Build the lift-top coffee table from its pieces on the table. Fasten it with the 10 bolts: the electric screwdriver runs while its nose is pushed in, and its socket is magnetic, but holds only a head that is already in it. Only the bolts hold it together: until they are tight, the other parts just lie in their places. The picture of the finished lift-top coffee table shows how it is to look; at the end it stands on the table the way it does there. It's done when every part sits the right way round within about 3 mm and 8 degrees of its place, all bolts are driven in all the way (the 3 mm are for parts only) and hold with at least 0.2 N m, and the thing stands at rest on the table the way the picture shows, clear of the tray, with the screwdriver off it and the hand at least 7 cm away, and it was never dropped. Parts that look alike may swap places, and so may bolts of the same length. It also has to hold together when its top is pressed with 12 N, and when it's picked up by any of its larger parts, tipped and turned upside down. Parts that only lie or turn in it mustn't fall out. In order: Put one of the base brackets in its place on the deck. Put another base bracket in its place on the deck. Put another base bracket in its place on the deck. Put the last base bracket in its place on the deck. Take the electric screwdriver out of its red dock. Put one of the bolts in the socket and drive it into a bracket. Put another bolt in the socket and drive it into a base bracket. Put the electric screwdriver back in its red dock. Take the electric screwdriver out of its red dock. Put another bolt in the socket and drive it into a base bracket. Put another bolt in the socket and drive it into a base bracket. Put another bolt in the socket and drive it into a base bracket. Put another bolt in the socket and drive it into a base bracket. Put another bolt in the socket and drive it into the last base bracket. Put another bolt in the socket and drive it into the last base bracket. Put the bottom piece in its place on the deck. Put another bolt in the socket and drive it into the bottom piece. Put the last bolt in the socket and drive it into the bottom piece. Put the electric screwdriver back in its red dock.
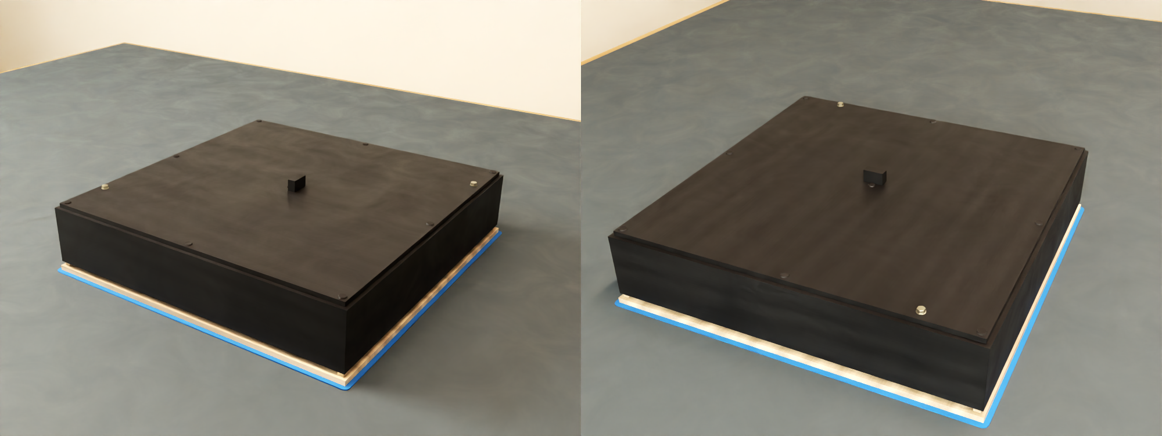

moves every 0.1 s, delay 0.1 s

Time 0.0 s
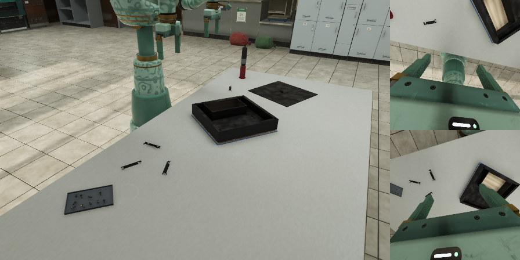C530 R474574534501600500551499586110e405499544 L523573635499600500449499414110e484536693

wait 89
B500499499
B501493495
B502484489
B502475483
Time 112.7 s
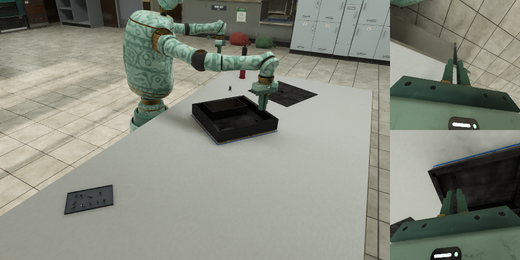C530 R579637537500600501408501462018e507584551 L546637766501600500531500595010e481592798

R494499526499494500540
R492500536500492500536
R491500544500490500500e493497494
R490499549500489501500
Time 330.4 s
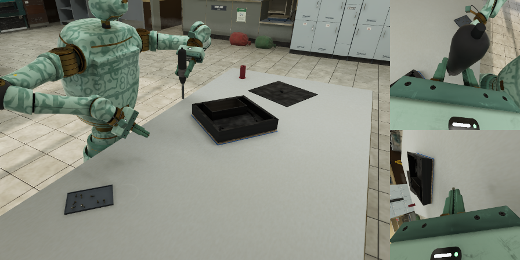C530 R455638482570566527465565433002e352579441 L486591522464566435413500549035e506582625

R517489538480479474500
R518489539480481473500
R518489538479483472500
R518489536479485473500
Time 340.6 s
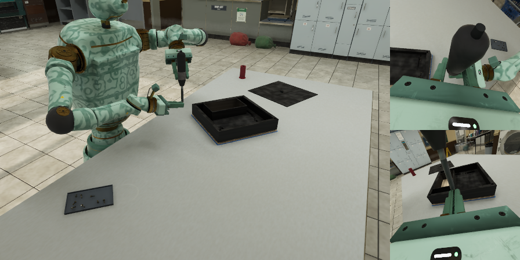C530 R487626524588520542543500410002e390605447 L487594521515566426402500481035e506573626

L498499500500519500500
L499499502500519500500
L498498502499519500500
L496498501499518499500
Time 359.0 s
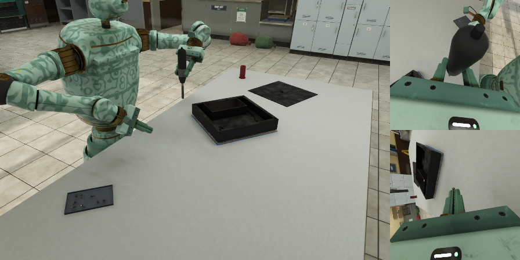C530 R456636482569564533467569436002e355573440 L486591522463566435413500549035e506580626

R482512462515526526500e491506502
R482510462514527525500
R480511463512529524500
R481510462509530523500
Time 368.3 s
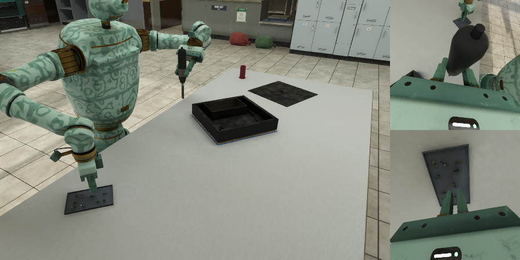C530 R418655419501600501463500593010e352575441 L486591522463566435413500550035e506580626

R499513500
R499510500
R499506500
R500503500
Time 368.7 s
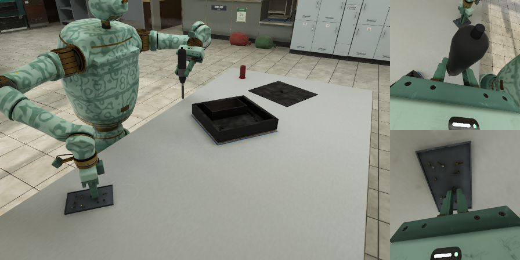C530 R418660419501600501464500593010e354576440 L486591522463566435413500550035e506580626

hold
hold
R499499501500500500497
hold
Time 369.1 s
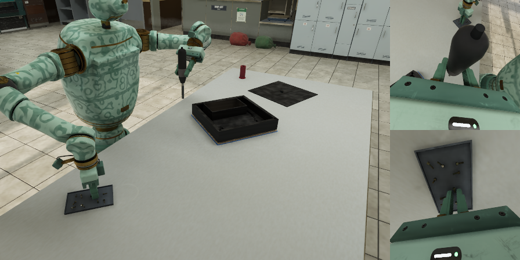C530 R418661419501600501464500593010e354576440 L486591522463566435413500550035e506580626

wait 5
R499500500
R499502500
hold
R500501501500500500495
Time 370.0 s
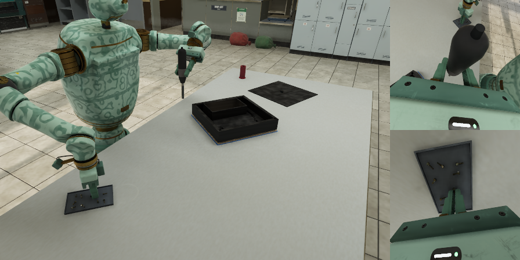C530 R418661419501600501464500593004e354577440 L486591522463566435413500550035e506580626

hold
hold
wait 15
R500498501 L499498500
R500495502500499499500
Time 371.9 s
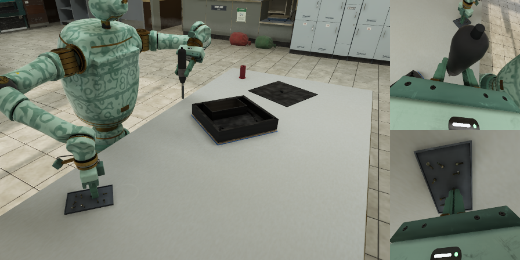C530 R418661419501600501464500593002e354577440 L486591522463566435413500550035e506580626

R502488505500496498500 L499497501
R505483510501491496500
R510480518502484494500 L500498501
R513480525502478491500
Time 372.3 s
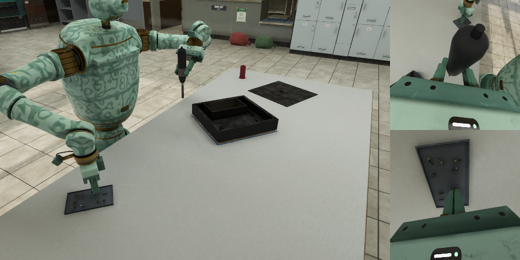C530 R419658420503600501460500591002e351576441 L485591522463566435413500550035e506580626

R517483530501474488500
R519486534500470486500 L499499501
R520490536499469484500
R520492536497468483500 L500500501
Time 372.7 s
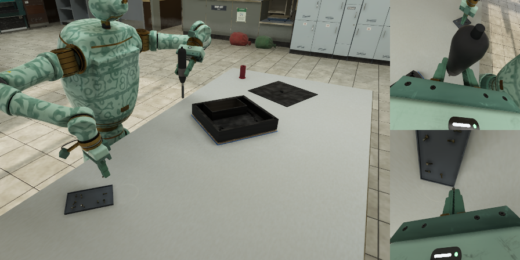C530 R426649434519598507426510567002e346576442 L486591522463566435413500550035e506580626

R520492536495468483500
R520491537494469482500
R521491537492469481500
R520491537490469480500
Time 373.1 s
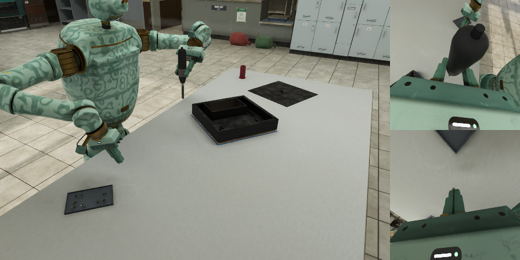C530 R435646450539591514409535525002e343577443 L486591522462566435413500550035e506580626

R520491537489470480500
R520491537487471479500
R520490537485472478500
R520489537485473478500
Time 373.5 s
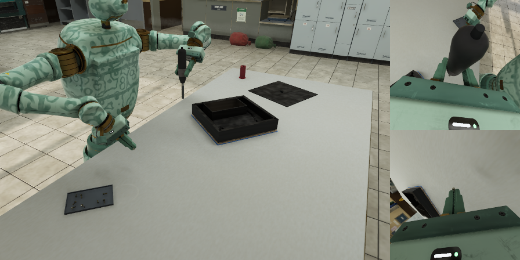C530 R443642464554582520420558482002e344578443 L486591522463566435413500550035e506580626

R519490536484475478500e513500496
R519490537482476477500
R519490537481477476500
R519490537481478475500
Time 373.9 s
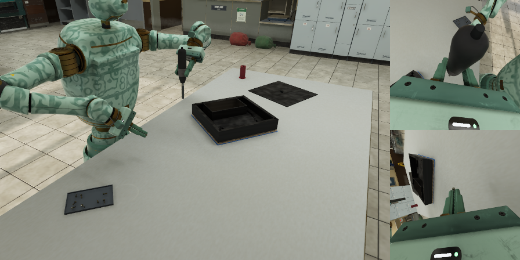C530 R453637482571565527464567436002e349579441 L486591522463566435413500550035e506580626

R519490537480479474500
R519490537479481474500
R518490537479483474500
R519489537479485474500
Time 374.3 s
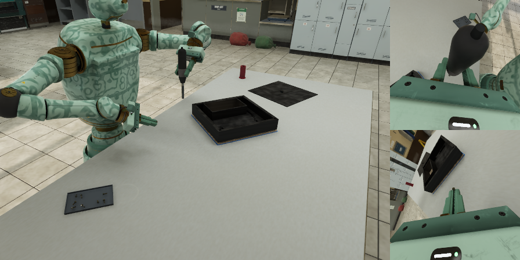C530 R461633498582545535511548413002e359587440 L486591522463566435413500550035e506580626

R520489535480488475500
R522491531483491479500
R525492527488494484500
R527493524492497490500
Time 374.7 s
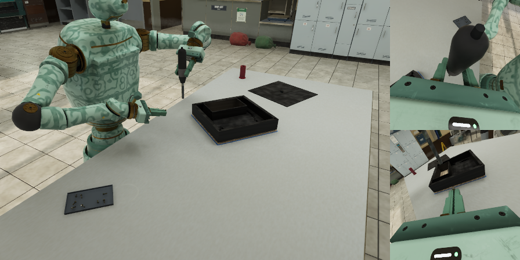C530 R470629513588526541539511409002e370600442 L486591522463566435413500550035e506580626

R527494519496499495500
R526495515
R520497510
R514497507
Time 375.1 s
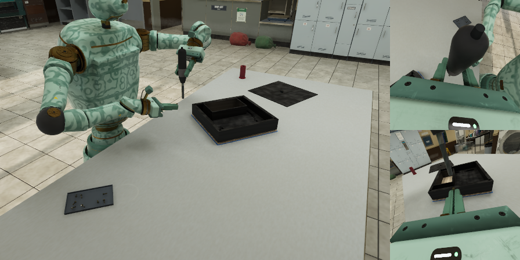C530 R481627521589520542543500410002e385604446 L486591522463566435413500550035e506580626

R508498505
R504499502
R501499501
R500499501
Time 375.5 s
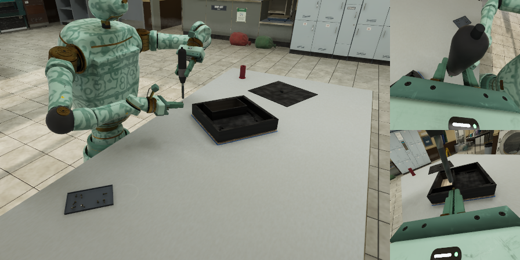C530 R487626524589520542543500410002e390604447 L486591522463566435413500550035e506580626

hold
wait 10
L499499500
L499502500
L499505500
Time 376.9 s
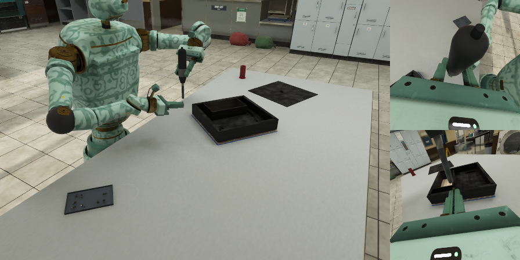C530 R487626524589520542543500410002e391604447 L486591522463566435413500550035e506580626

L499504501
L499503501
L499502500
hold
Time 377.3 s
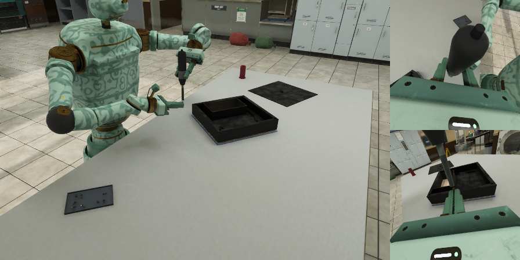C530 R487626524589520542543500410002e391604447 L485593522463566434413500550035e506582626

L500500501
L501499502
L499499502
hold
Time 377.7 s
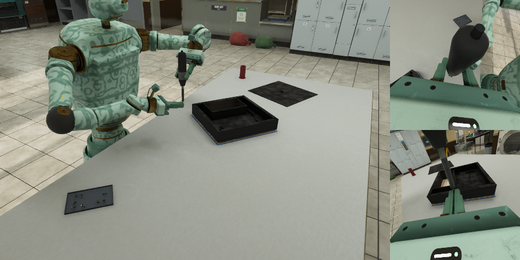C530 R487626524589520542543500410002e391604447 L486594522463566435413500550035e506582627

L499499499
L500498499500498500500
L500498500499491500500
L500498501499484500500
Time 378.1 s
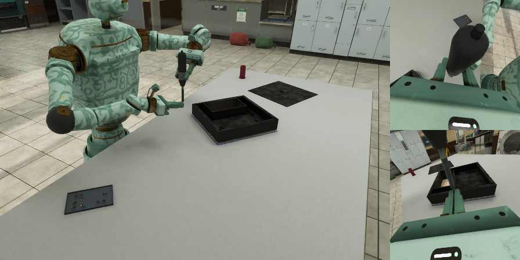C530 R487626524589520542543500410002e391604447 L486594521463566434413500549035e506582627

L500498501500482500500
L501498499500482500500
L501499499500482500500
L502499501500481500500
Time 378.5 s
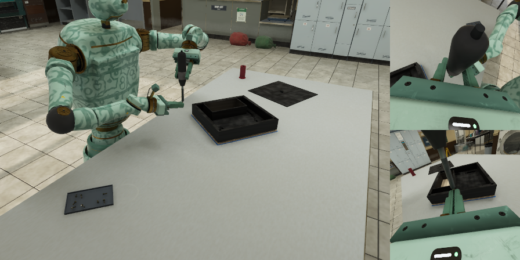C530 R487626524589520542543500410002e391604447 L486594521481565427403500525035e506579631

L501498501500481500500
L500498501500481500500
L500498500500481500500
L501498499500481500500
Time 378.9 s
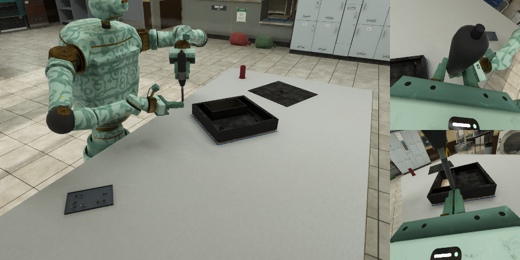C530 R487626524589520542543500410002e391604447 L487594521503566425400500496035e506575630

L501499500500482500500
L501499502500482500500
L500498502500481500500
L500498501500481500500
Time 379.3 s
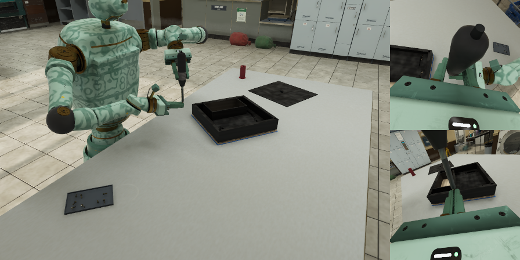C530 R487626524589520542543500410002e391604447 L488594521522566428404500471035e506569625

R499499500 L501499500500481500500
L502499500500481500500
L501499502500481500500
L500498502500483500500
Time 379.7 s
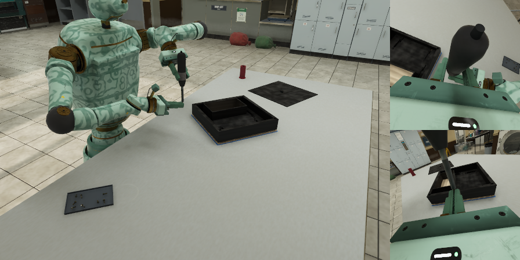C530 R487626524589520542543500410002e391604447 L489595521544566438419500442035e505562615

L499497501500490500500
hold
L499497501
hold
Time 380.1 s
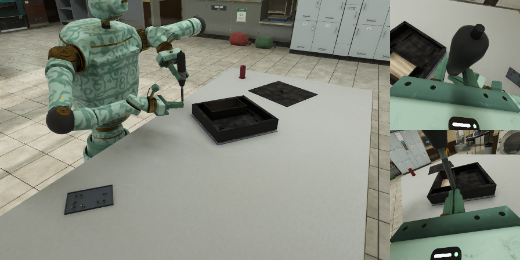C530 R487626524589520542543500410002e391604447 L489594521553566446429500430035e503556609

L499498500
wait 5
L499498501
hold
L499497500
hold
